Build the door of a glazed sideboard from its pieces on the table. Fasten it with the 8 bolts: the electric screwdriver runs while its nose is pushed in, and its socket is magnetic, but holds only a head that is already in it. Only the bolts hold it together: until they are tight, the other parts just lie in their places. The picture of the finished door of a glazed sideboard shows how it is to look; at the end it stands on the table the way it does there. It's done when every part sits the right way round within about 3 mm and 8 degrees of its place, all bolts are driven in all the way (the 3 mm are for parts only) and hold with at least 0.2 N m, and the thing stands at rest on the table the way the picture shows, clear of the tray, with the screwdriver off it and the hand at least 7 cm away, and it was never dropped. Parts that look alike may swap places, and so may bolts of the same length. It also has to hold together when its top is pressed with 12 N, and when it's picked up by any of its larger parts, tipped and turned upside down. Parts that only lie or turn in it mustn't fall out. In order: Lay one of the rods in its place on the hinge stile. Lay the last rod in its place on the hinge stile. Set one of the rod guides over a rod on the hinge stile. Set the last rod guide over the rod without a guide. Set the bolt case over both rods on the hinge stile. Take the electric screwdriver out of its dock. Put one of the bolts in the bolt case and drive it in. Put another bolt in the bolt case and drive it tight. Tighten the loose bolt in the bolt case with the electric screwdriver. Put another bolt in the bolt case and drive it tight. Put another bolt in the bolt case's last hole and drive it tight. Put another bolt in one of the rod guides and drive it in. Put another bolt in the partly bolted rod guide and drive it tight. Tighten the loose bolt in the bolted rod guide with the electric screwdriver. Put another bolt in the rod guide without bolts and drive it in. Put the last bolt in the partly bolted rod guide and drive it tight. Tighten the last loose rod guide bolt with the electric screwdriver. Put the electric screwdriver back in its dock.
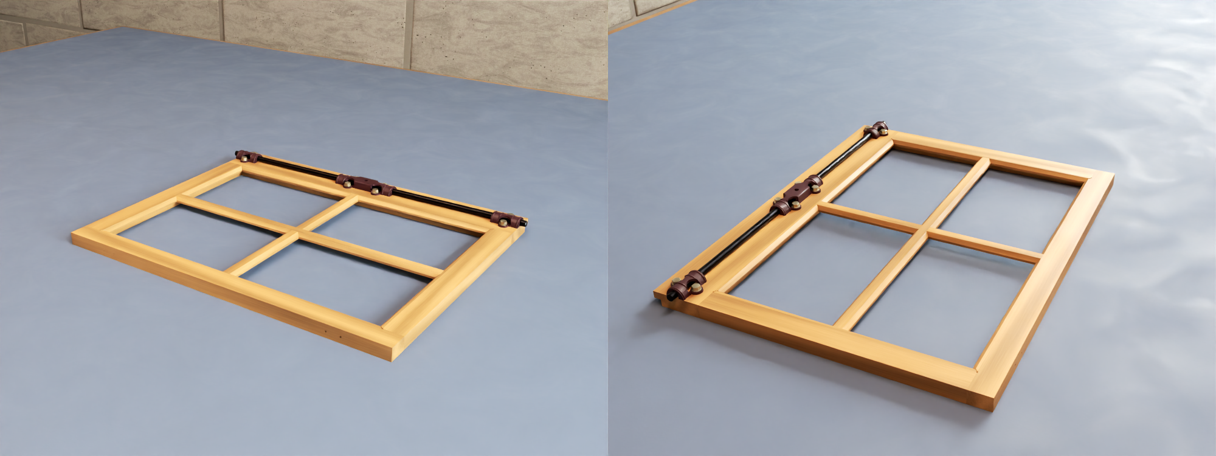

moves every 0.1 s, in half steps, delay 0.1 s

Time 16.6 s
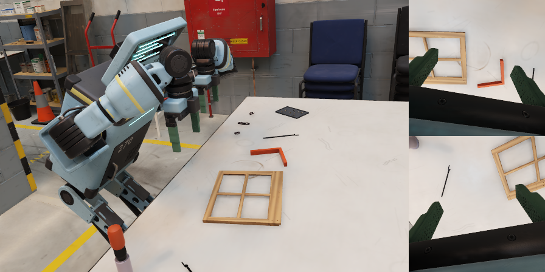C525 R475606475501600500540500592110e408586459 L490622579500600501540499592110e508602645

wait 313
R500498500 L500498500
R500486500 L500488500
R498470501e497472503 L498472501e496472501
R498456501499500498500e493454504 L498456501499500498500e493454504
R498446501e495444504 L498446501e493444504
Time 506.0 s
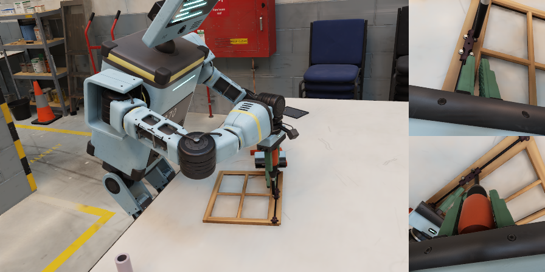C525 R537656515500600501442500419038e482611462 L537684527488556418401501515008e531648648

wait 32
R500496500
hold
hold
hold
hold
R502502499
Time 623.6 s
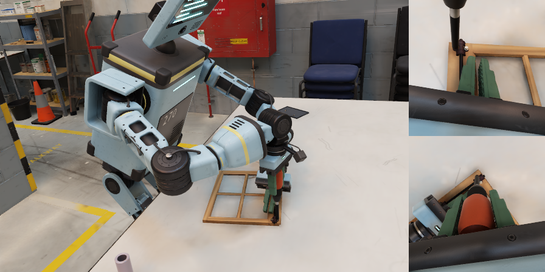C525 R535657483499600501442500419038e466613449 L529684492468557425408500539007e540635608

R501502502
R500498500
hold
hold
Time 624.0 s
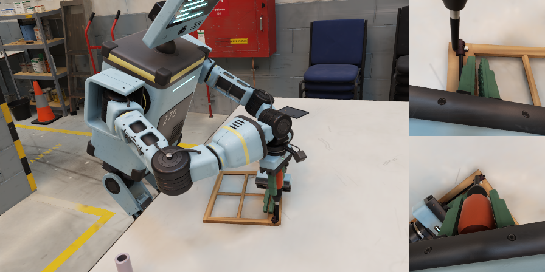C525 R535657483499600501442500419038e466613449 L529684492468557425408500539007e540635608

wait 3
L500502500
L500506500
L498508501
L501510502
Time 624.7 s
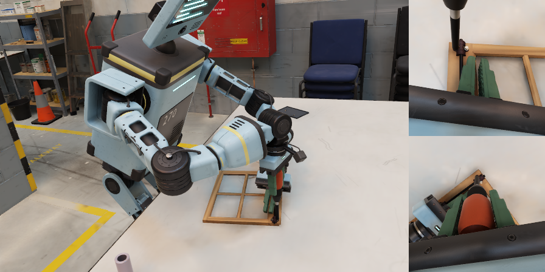C525 R535657483499600501442500419038e466613449 L529684491468557424408500539007e539635608

hold
hold
hold
hold
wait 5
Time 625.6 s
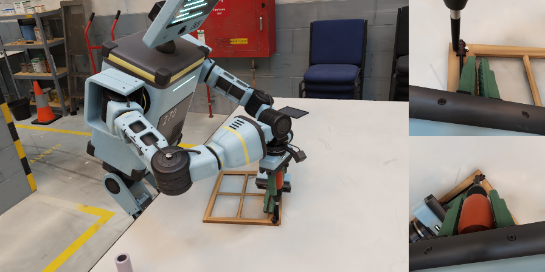C525 R535657483499600501442500419038e466613449 L529684491468556424408500539007e539636608

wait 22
R500502500
R500506500
R500510500
R500512500
hold
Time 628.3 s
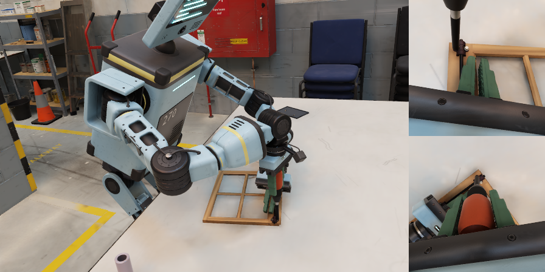C525 R535658483500600501441500419038e466613449 L529684491468556424408500539007e539636608

hold
hold
hold
R500510500
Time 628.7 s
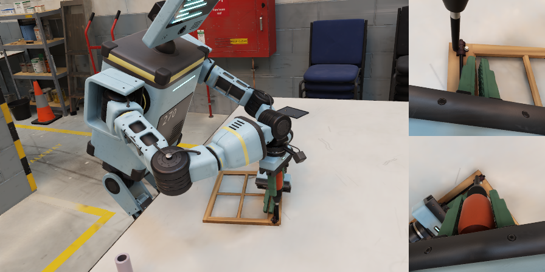C525 R535658483500600501442500419038e466613449 L529684491468556424408500539007e539636608

hold
hold
hold
hold
